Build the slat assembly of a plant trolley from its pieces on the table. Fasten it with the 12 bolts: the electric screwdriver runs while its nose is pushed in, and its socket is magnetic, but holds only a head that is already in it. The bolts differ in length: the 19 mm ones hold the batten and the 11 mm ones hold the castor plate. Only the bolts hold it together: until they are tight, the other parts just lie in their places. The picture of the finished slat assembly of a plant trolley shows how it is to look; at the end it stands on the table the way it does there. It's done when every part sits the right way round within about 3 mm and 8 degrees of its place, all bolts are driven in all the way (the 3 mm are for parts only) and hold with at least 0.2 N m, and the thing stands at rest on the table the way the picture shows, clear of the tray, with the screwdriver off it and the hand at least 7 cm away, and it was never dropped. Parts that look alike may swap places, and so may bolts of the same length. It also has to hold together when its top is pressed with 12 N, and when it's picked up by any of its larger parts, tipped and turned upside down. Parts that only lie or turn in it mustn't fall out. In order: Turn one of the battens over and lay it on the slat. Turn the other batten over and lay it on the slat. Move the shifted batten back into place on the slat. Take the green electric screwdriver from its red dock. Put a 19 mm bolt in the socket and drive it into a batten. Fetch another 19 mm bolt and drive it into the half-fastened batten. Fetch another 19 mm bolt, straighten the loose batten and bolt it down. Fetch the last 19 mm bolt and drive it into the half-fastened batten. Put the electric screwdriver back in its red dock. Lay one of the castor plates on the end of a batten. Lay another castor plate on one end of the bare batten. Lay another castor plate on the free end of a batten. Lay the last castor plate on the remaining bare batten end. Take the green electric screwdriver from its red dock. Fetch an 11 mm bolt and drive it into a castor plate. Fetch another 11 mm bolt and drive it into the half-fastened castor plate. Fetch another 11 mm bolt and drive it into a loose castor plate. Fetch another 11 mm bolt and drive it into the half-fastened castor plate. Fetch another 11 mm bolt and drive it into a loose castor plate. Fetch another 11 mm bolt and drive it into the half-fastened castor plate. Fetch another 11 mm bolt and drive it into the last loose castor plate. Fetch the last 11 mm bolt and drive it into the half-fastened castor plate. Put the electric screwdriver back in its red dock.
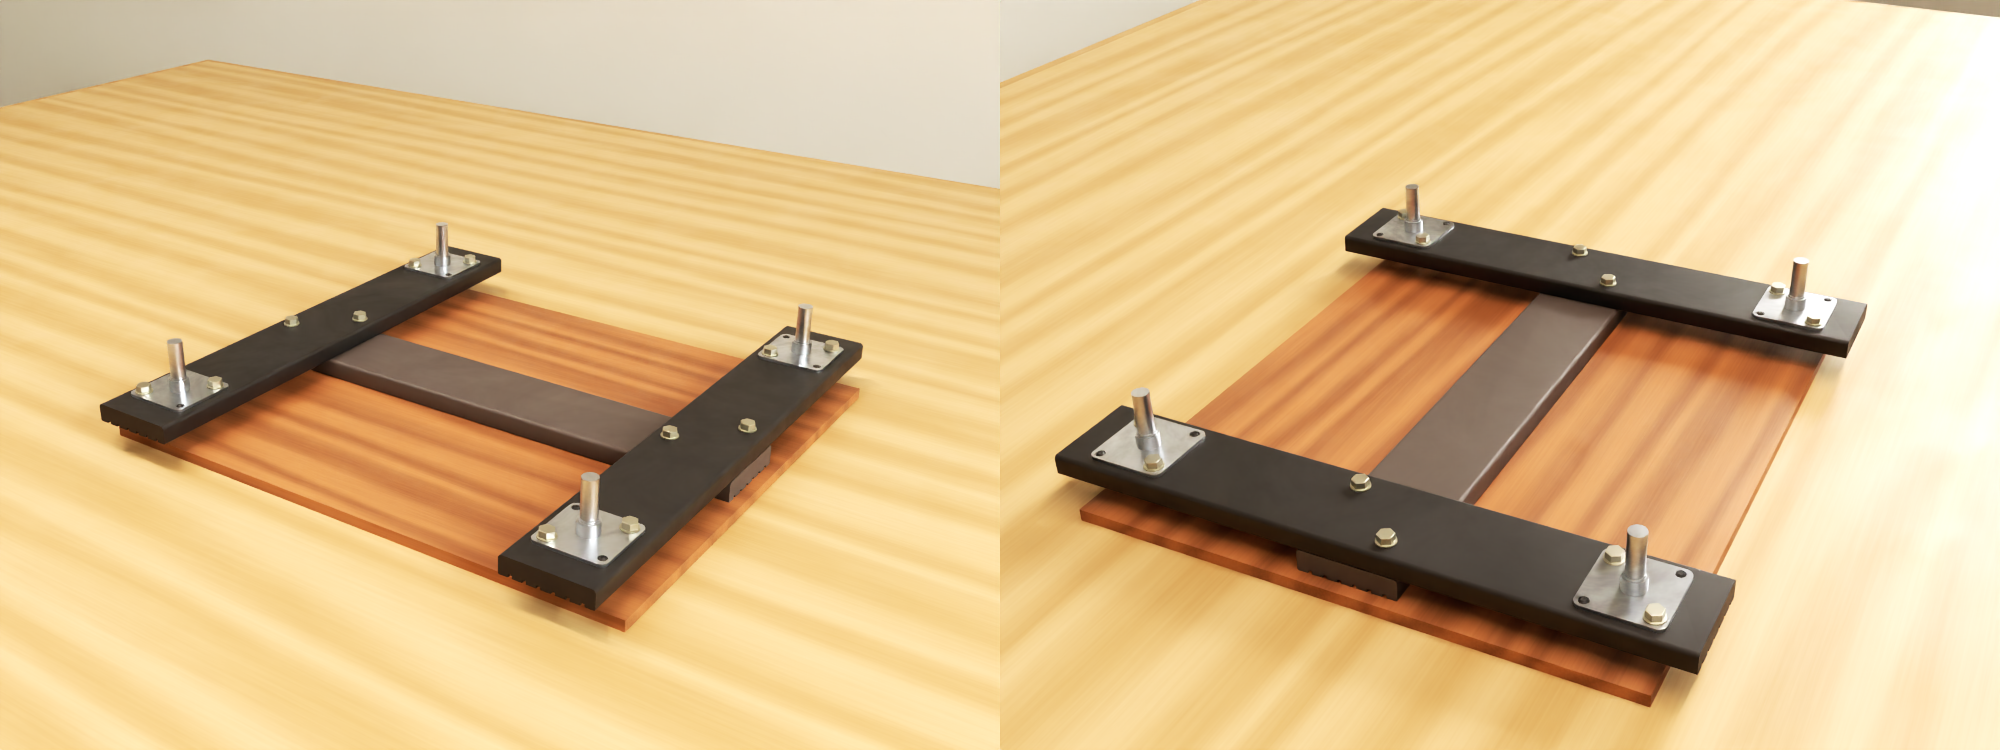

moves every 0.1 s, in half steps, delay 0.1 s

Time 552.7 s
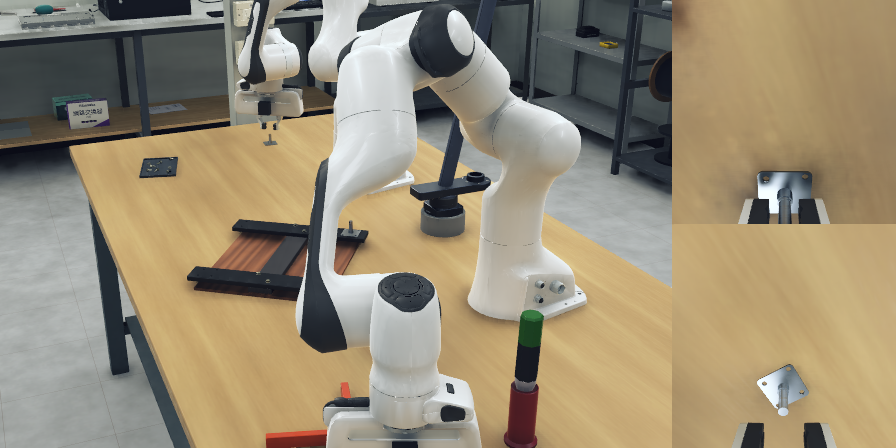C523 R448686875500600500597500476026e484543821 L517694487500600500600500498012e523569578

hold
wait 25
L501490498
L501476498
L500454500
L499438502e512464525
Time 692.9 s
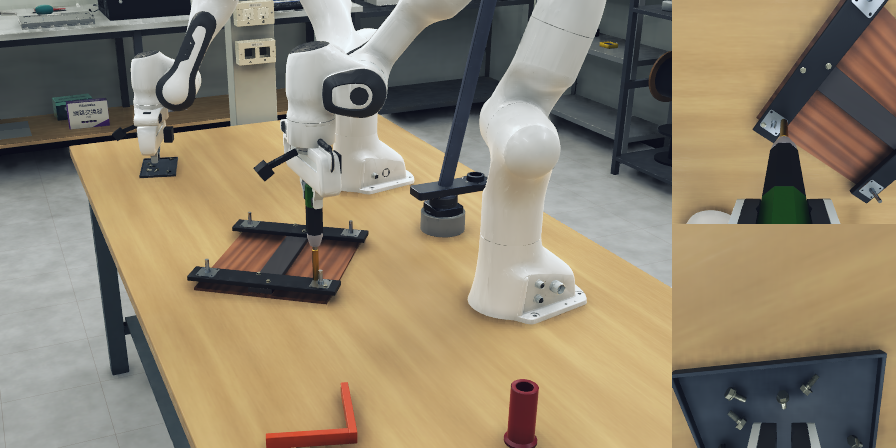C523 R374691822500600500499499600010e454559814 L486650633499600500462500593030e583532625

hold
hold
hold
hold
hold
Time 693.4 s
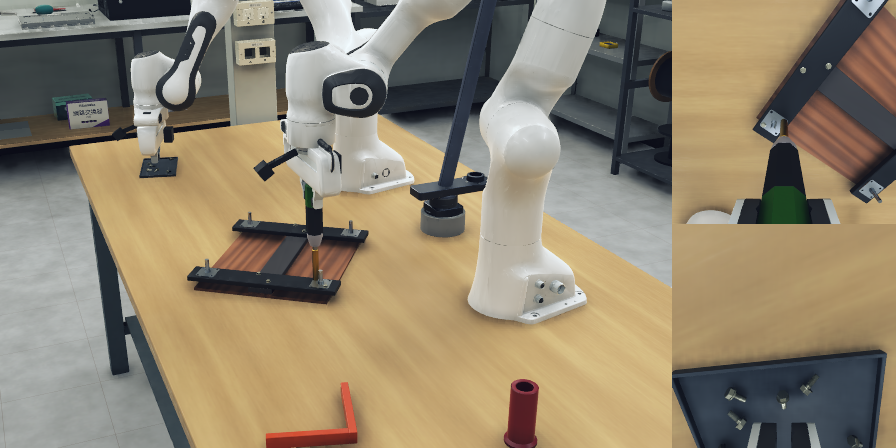C523 R374691822500600500499499600010e454559814 L486650633499600500462500593030e583532625

hold
hold
hold
hold
hold
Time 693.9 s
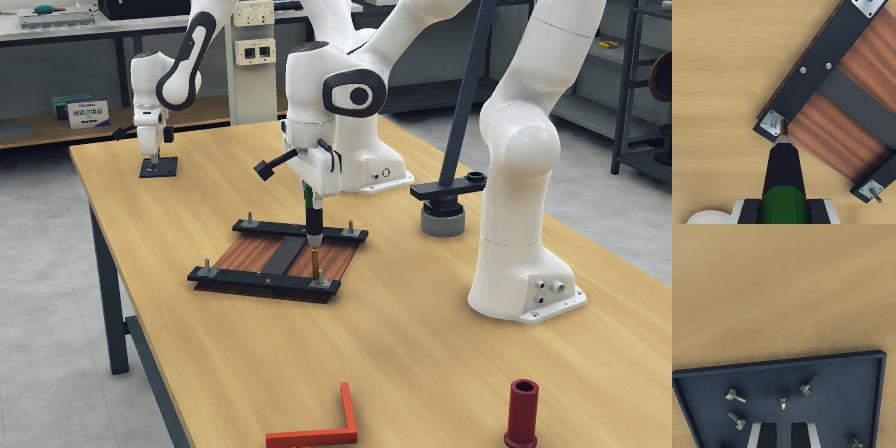C523 R374691822500600500499499600010e454559814 L486650633499600500462500593030e583532625

hold
hold
hold
hold
hold
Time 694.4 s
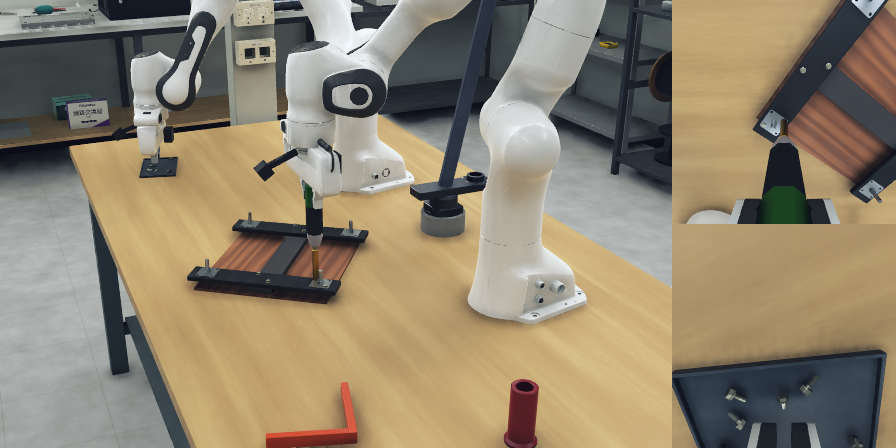C523 R374691822500600500499499600010e454559814 L486650633499600500462500593030e583532625

hold
hold
hold
hold
hold
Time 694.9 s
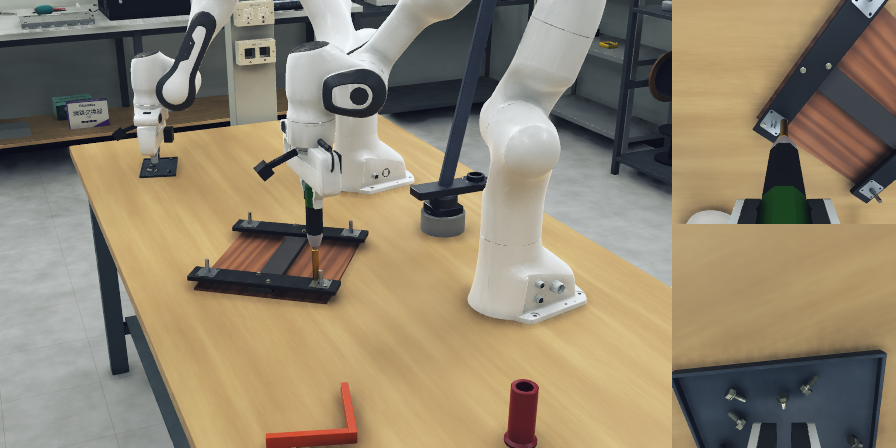C523 R374691822500600500499499600010e454559814 L486650633499600500462500593030e583532625

hold
hold
hold
hold
hold
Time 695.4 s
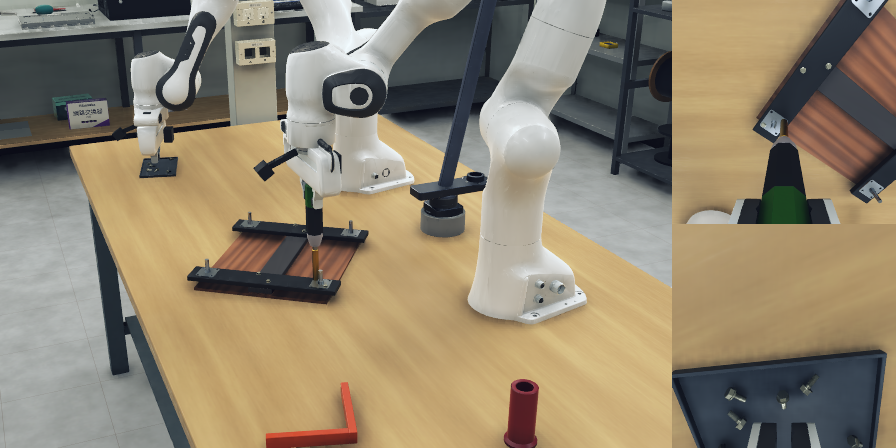C523 R374691822500600500499499600010e454559814 L486650633499600500462500593030e583532625

hold
hold
hold
hold
hold
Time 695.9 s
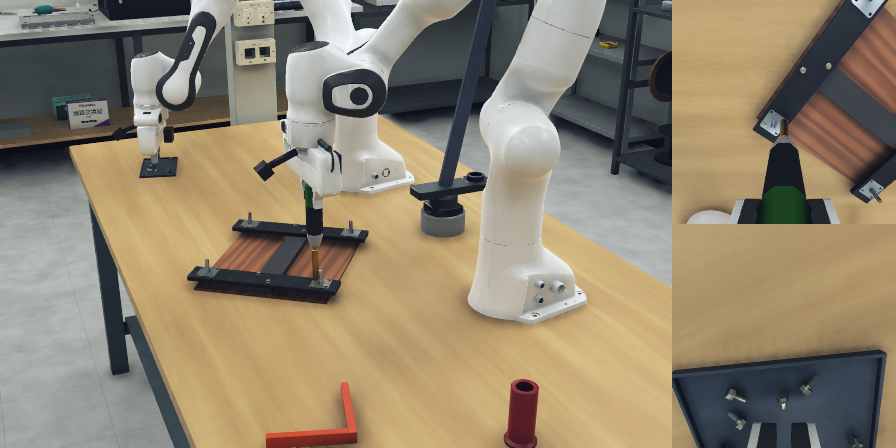C523 R374691822500600500499499600010e454559814 L486650633499600500462500593030e583532625

hold
hold
hold
hold
hold
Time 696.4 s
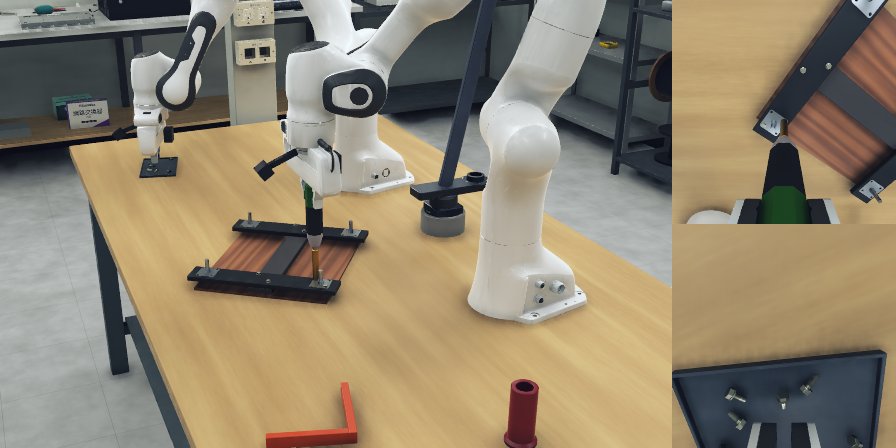C523 R374691822500600500499499600010e454559814 L486650633499600500462500593030e583532625

hold
hold
hold
hold
hold
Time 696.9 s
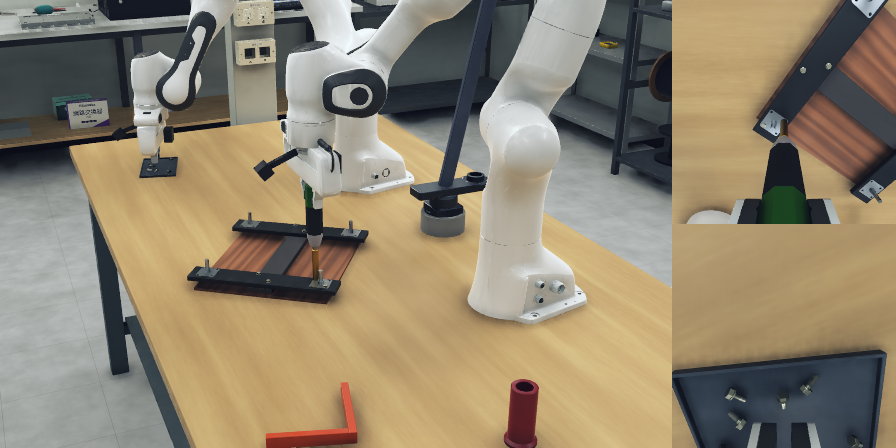C523 R374691822500600500499499600010e454559814 L486650633499600500462500593030e583532625

R500504500500498500500
R500514500500492500500
R500524500500486500500
R499520502500488500500
hold
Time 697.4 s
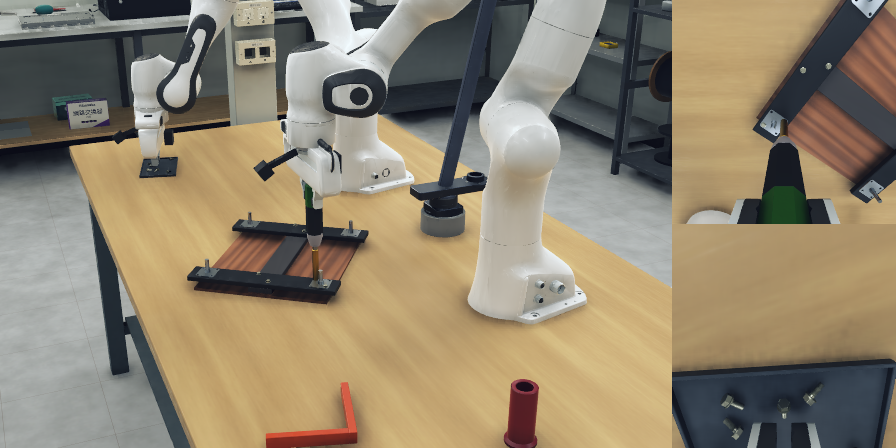C523 R374694822500600501493499600010e453560815 L486650633499600500462500593030e583532625

hold
hold
hold
hold
hold
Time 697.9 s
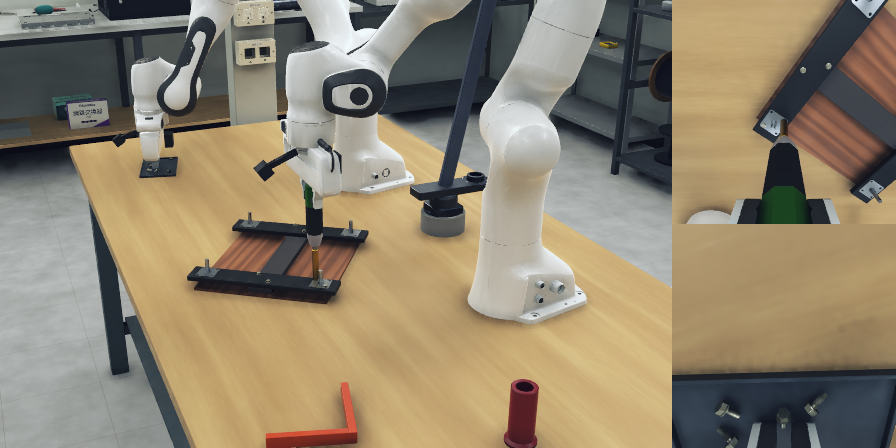C523 R373695822499600500491500600010e453561816 L486650633499600500462500593030e583532625

hold
hold
R500502500
hold
R501504498
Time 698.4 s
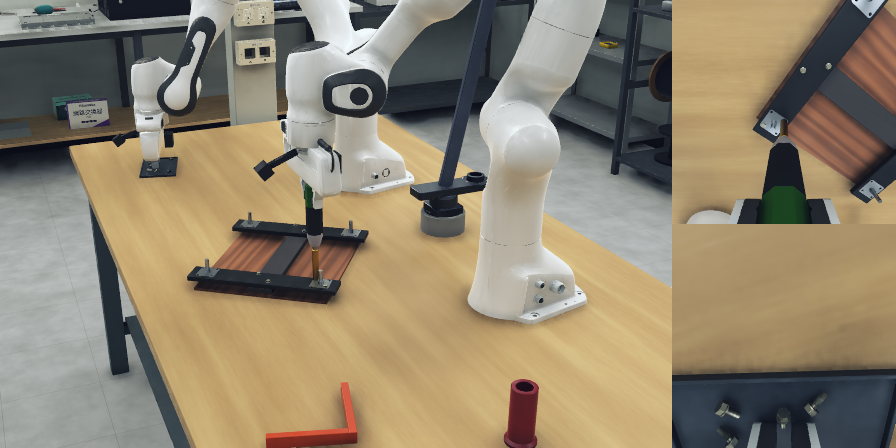C523 R373695822499600500491499600010e453561816 L486650633499600500462500593030e583532625

hold
hold
R500502500
hold
hold
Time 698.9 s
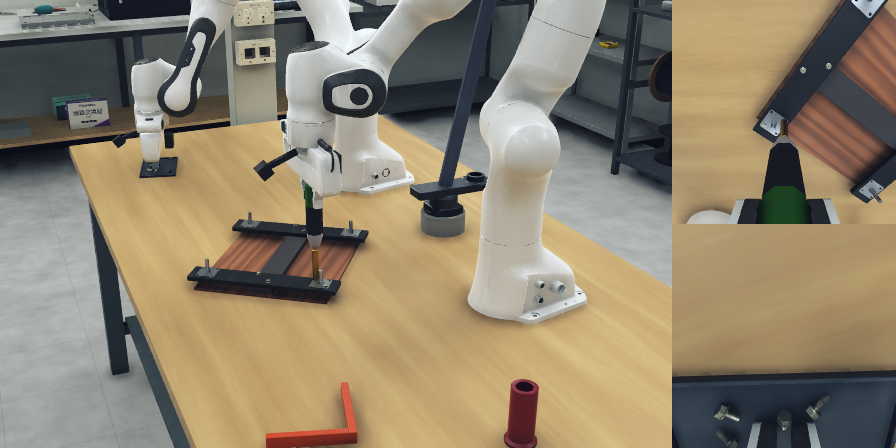C523 R374696822499600500491499600010e452561816 L486650633499600500462500593030e583532625

R500502500500500500497
hold
R500502500500500500497
R499502502500500500497 L503510500
hold
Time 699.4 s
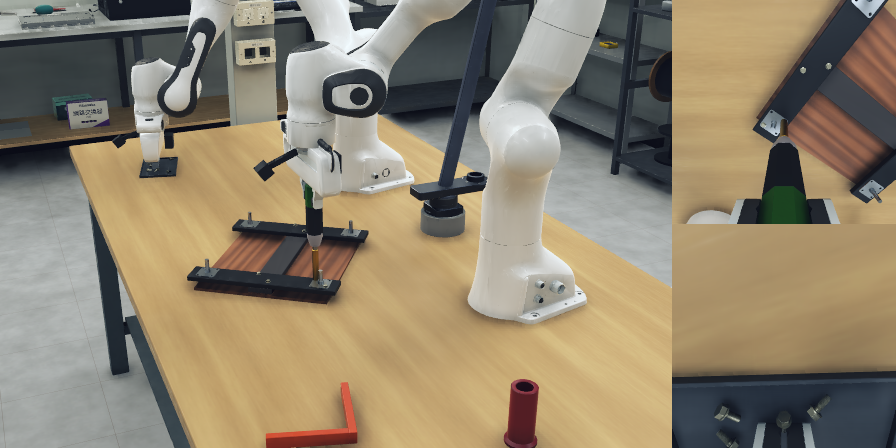C523 R374696822500600500491500600004e452562816 L486650633499600500462500593030e583532625

hold
hold
hold
hold
hold
